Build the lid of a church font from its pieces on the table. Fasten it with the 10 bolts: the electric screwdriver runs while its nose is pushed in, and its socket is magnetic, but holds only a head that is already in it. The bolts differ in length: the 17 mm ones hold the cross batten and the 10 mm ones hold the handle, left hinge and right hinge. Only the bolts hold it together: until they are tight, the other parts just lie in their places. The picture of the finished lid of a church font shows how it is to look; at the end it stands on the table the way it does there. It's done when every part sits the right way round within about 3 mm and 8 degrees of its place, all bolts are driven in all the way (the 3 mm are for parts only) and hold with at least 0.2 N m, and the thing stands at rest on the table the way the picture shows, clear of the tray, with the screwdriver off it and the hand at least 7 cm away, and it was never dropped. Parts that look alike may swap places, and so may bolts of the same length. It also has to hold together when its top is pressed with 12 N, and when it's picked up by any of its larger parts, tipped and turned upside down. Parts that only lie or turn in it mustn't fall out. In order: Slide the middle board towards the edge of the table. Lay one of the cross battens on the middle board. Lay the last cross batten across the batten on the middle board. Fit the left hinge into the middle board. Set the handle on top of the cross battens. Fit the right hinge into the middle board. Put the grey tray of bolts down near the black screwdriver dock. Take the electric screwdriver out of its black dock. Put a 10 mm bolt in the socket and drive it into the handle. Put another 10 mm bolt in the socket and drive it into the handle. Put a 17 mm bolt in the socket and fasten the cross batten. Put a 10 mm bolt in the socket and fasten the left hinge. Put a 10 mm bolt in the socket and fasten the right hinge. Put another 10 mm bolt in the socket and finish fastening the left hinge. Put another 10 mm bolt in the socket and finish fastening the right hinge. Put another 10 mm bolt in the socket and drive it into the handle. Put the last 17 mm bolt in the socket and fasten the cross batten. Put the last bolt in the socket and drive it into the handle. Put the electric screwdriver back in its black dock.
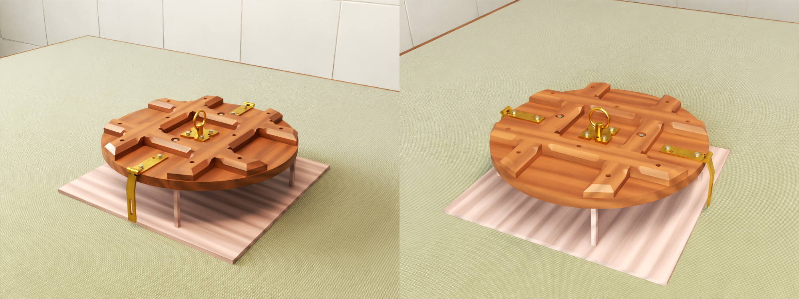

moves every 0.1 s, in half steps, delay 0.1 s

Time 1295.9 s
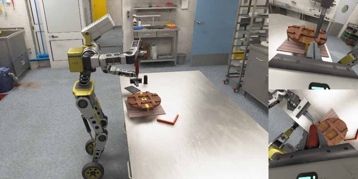C525 R503656709500600500592500461031e489616640 L503703708512510401401499488002e427683773

hold
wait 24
R500500500
R500502500
R500506498
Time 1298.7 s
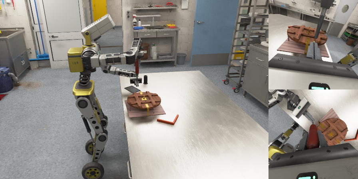C525 R503656709500600500592500461031e489616640 L503703709512510401401500488002e426683773

R500508498
R502510500
R502510500
R500508500
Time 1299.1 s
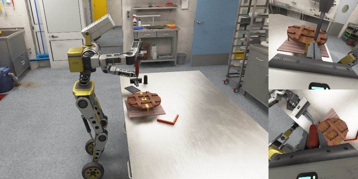C525 R503658709500600500592500461031e489617639 L503703709512510401401500488002e426683773

R500508500
R500508500
R500508500
R500510500
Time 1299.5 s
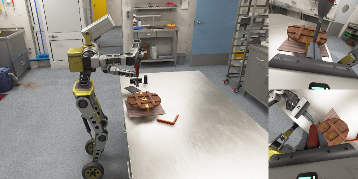C525 R503660709500600500592500461031e489618639 L503703709512511401401499488002e426683773

R500510500
R500508500
hold
hold
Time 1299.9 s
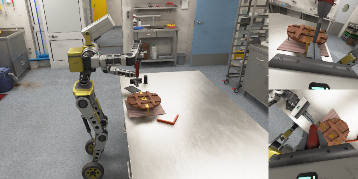C525 R503661709499600500592501461031e489619639 L503704709512511401401499488001e426683773

R500500500
R500498498
R500498498
R500498500
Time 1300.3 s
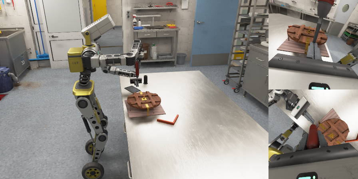C525 R503661709500600500592500461031e489619639 L503703709512511401401500488001e426683773

hold
hold
hold
hold
hold
